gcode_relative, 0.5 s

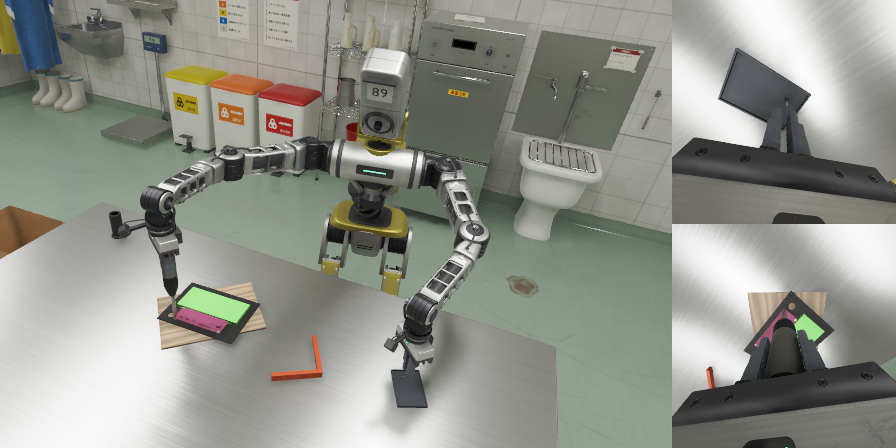R 552 -489 197, 0 0 -100, -72 -69 0, 38. L 585 181 41, -1 2 -100, -86 -51 0, 9. Base. Camera 1436 53 986, -84 -10 -53, -17 98 9

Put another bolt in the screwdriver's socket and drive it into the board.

T1 G91 G1 X-0.7 Y-0.3 Z-5.2 A0.0 B0.0 C0.0 S27.7
T2 G91 G1 X0.0 Y0.0 Z0.0 A0.0 B0.0 C0.0 S9.5
